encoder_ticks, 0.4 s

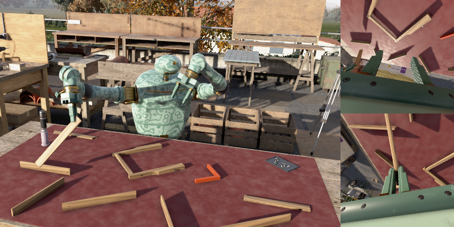R joints 137 63 -86 56 -131 119 -107, 613 -566 294, 42 3 -91, -79 51 -35, 8. L joints 127 7 -61 67 139 -116 57, 581 -49 357, 14 -50 -86, 77 59 -22, 62. Torso joints 143. Base. Camera 2070 -547 826, -90 28 -33, 28 96 3
3605,2766,1071,2683,554,3405,830,8,3491,2132,1358,2808,3626,730,2695,62,143,0,0,2048

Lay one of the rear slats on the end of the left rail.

3614,2711,1112,2664,598,3477,978,0,3491,2132,1358,2807,3626,729,2694,62,143,0,0,2048
